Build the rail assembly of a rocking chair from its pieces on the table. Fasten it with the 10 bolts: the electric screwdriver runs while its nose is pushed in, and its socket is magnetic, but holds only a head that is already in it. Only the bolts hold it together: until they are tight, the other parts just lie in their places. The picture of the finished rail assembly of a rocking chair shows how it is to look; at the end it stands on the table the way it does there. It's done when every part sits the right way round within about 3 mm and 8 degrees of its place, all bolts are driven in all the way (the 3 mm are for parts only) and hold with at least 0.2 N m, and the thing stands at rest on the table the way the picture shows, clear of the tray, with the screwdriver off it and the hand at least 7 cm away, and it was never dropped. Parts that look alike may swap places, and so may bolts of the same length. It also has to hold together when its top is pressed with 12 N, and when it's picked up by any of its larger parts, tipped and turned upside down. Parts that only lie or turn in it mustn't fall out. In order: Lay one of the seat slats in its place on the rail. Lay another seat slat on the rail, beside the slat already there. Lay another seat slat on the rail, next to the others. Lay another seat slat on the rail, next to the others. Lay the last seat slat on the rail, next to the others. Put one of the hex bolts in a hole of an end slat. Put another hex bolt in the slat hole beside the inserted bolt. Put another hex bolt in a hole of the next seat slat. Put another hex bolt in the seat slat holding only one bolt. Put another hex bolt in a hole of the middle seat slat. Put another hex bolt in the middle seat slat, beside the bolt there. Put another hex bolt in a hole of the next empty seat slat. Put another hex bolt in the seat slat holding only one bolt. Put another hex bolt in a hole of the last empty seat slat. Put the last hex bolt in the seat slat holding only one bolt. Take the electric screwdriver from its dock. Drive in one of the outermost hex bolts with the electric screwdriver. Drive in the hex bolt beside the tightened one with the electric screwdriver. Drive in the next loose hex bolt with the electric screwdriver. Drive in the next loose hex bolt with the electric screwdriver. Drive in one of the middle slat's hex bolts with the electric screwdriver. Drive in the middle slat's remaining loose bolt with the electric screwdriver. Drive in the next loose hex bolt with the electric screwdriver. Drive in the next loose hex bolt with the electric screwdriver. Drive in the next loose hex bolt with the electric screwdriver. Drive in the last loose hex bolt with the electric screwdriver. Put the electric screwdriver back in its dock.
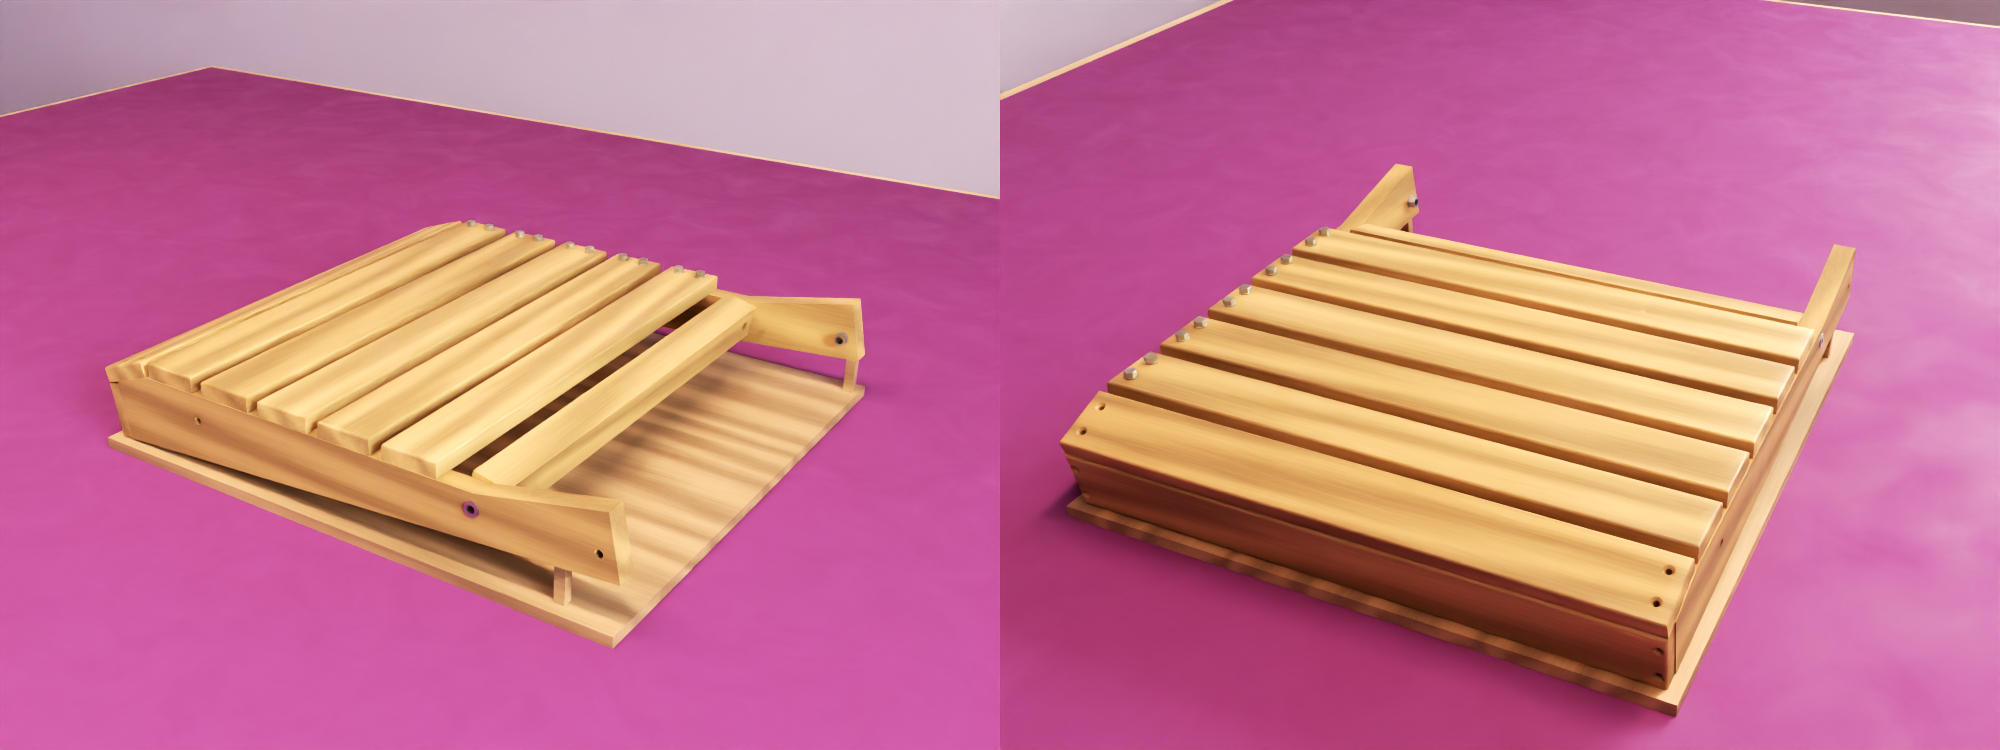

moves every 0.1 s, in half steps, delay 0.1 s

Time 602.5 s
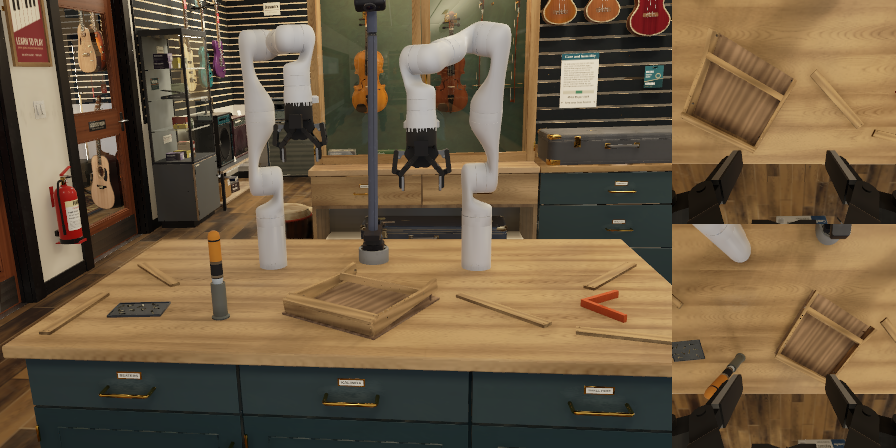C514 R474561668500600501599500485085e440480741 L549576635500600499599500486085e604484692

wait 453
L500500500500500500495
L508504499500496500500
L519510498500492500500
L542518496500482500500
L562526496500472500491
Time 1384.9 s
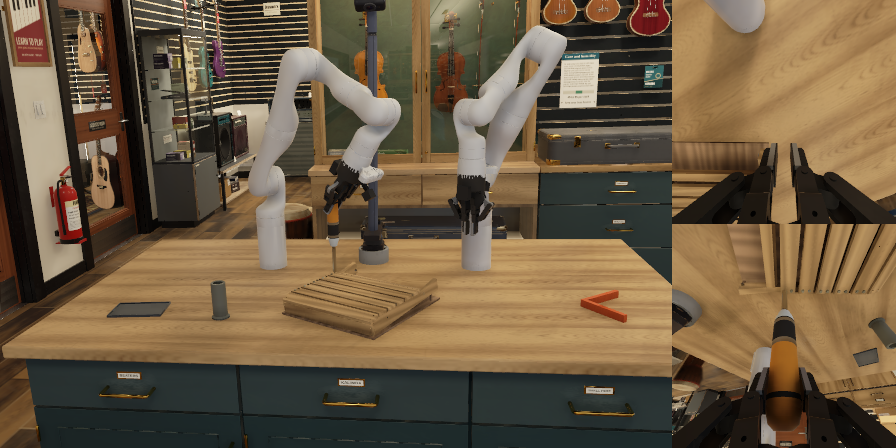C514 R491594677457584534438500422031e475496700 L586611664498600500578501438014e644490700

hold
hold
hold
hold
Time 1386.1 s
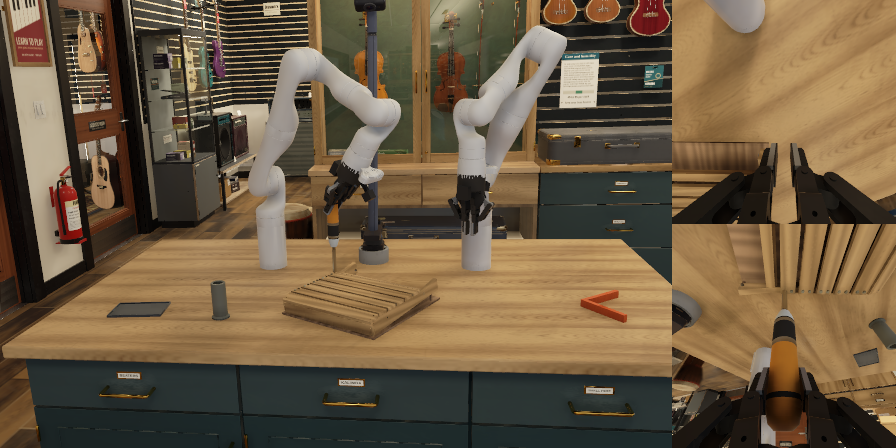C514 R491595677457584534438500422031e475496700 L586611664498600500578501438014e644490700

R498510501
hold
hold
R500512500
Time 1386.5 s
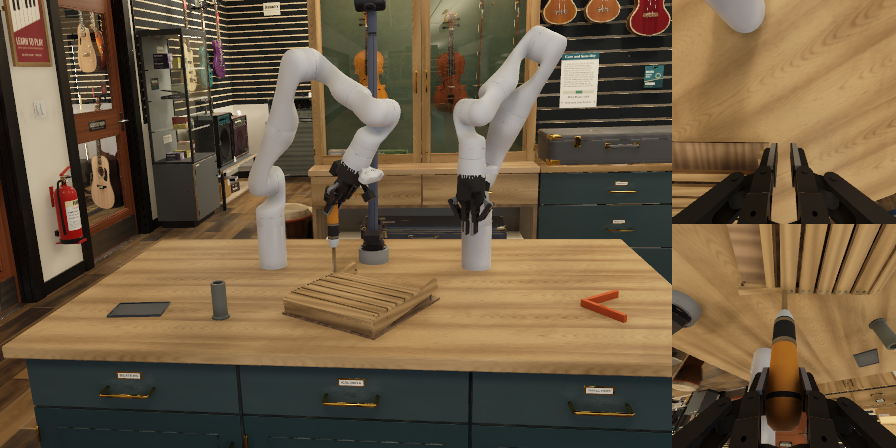C514 R490595677458584534438500422031e475496700 L586611664498600500578501438014e644490700

hold
R500512500
hold
R498512501
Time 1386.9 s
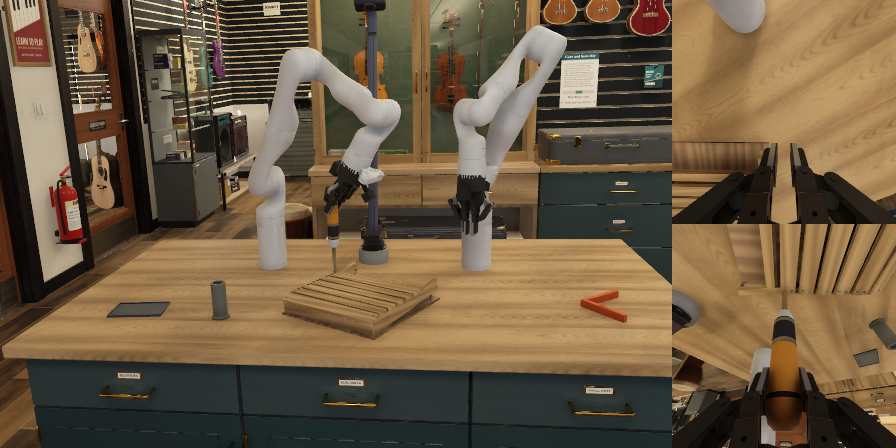C514 R490595677457584534438500422031e475496700 L586611664498600500578501438014e644490700

hold
hold
hold
R497512499
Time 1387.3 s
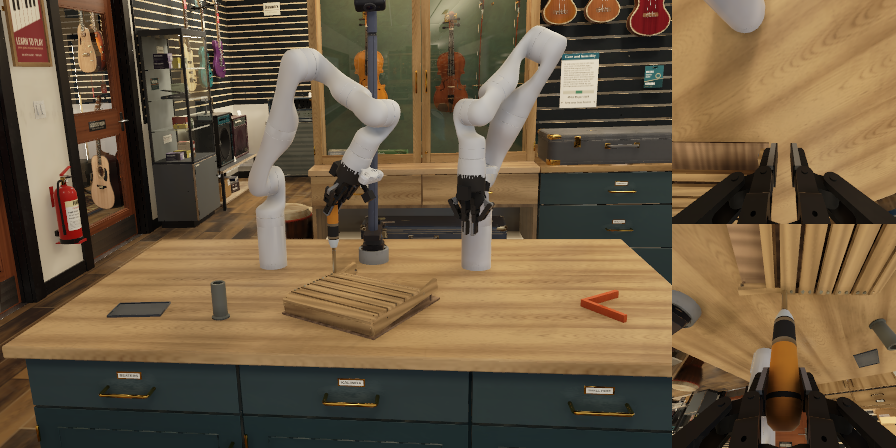C514 R490595677458584534438500422031e475496700 L586611664498600500578501438014e644490700

hold
R500512500
R500512500
hold
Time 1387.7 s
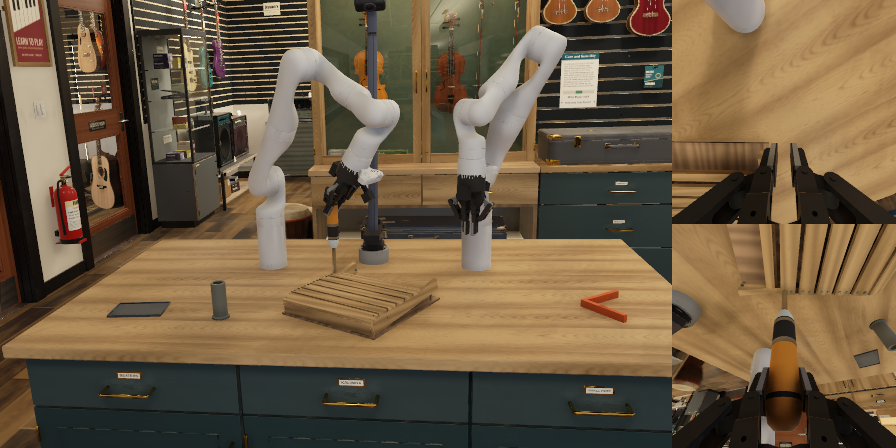C514 R490595677458584534438500422031e475496700 L586611664498600500578501438014e644490700

hold
R500514500
hold
hold
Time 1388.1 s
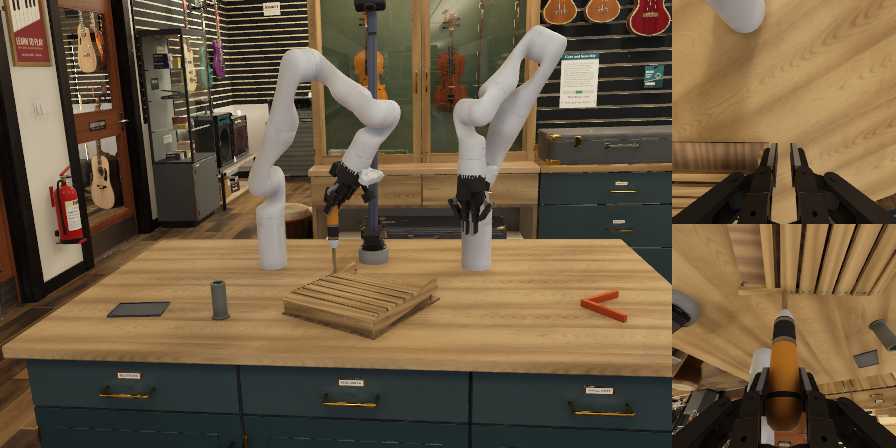C514 R490596677457584534438500421031e475496700 L586611664498600500578501438014e644490700

hold
hold
hold
hold
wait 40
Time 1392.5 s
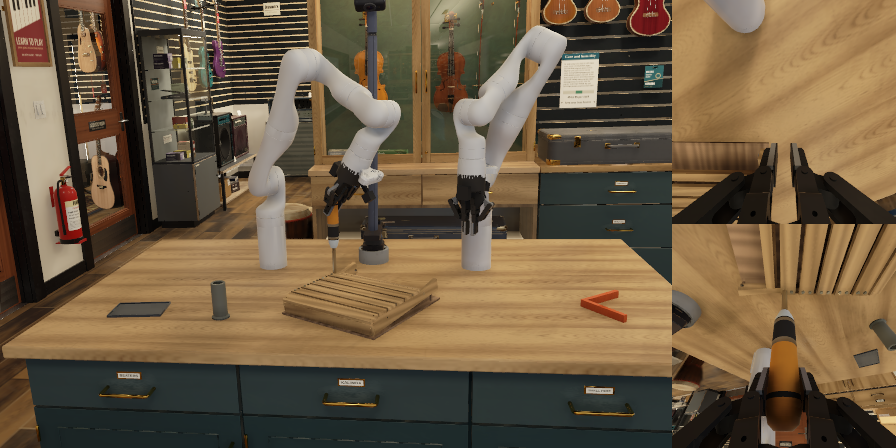C514 R490596677457584534438500422031e475496700 L586611664498600500578501438014e644490700

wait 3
R500510500
R500504500
R500494500
R500480500
R501464502
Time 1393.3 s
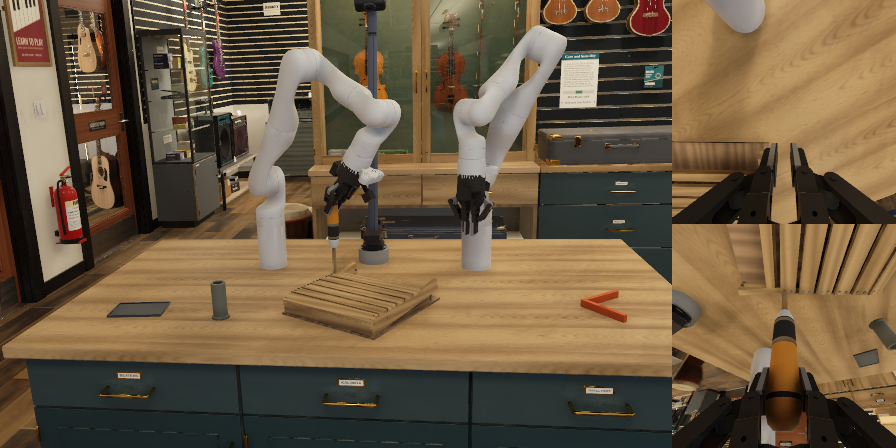C514 R491595677457584534438500422031e475496700 L586611664498600500578501438014e644490700

R501440502
R488434492
R461440480
R434454466
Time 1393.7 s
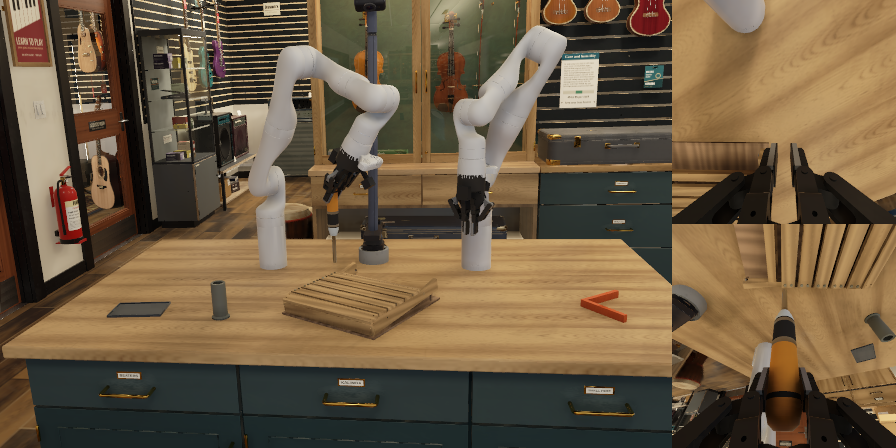C514 R489583676458584533438500421031e471493703 L586611664498600500578501438014e644490700

R417472456
R408484451501500502500
R403488449
R403488449
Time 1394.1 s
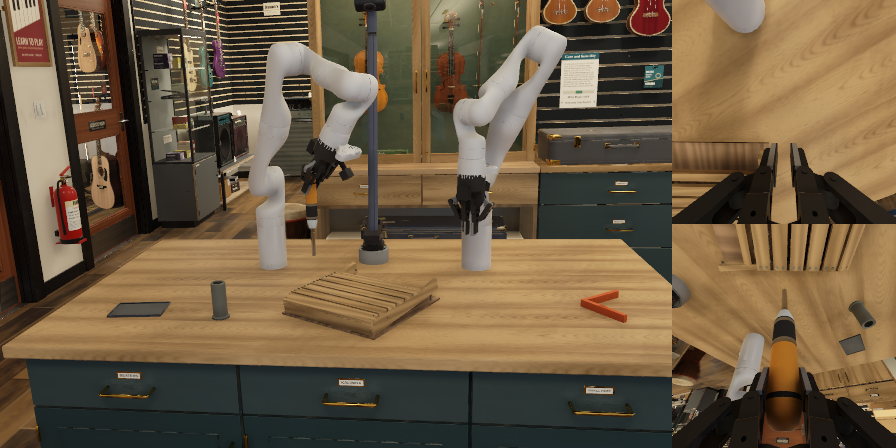C514 R471578667458584534438501422031e463491702 L586611664498600499578501438014e644490701

R402488447
R406488448
R406490448
R405492448
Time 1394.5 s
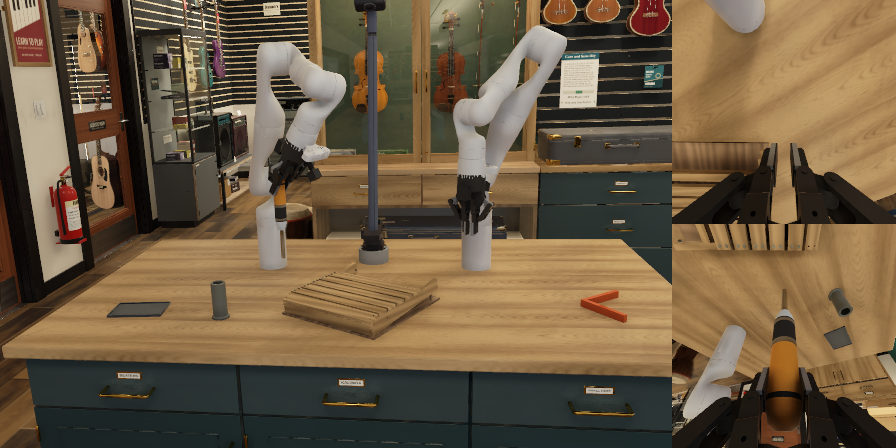C514 R453576657458584534438501422031e457491700 L586611664498600499578501438014e644490700

R403490449
R404490451
R405492450
R409494453
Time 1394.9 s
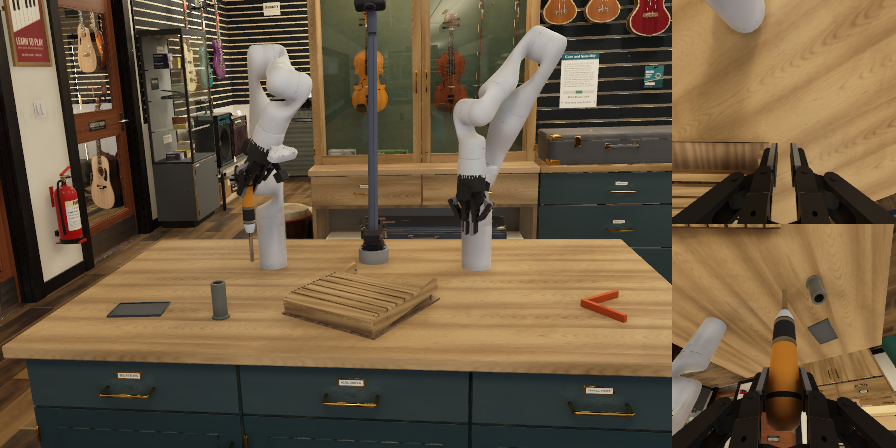C514 R433574647458584534438501422031e451493695 L586611664498600499578501438014e644490700

R419496455
R436506465
R462524480
R485536491
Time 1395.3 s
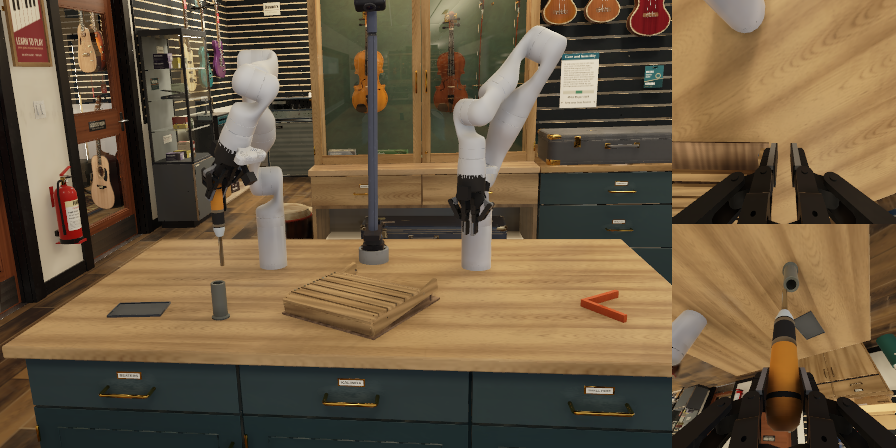C514 R416574638458584534437501422031e445496688 L586611664498600499578501438014e644490700

R497536497
R499524498
R502510499
hold
